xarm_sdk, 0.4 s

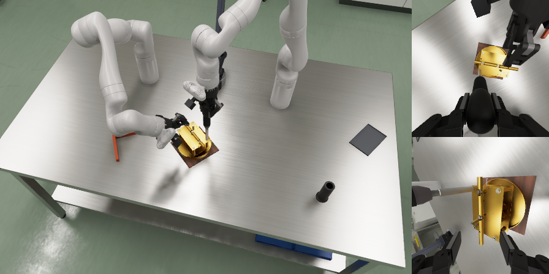R 436 -42 159, -55 37 -75, 56 -50 -66, 60. L 411 62 288, 1 -2 -100, -50 -87 1, 34. Camera 1139 258 1235, -54 -15 -83, -25 97 -1
right.set_servo_cartesian([435.8, -41.6, 159.2, -138.4, 3.9, 51.6])
right.set_gripper_position(600)
left.set_servo_cartesian([411.0, 62.4, 287.7, 179.4, -1.1, -29.9])
left.set_gripper_position(336)

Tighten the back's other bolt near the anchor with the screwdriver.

right.set_servo_cartesian([435.8, -41.5, 159.2, -138.4, 3.9, 51.6])
left.set_servo_cartesian([411.0, 62.5, 281.0, 179.5, -1.1, -30.0])
left.set_gripper_position(240)
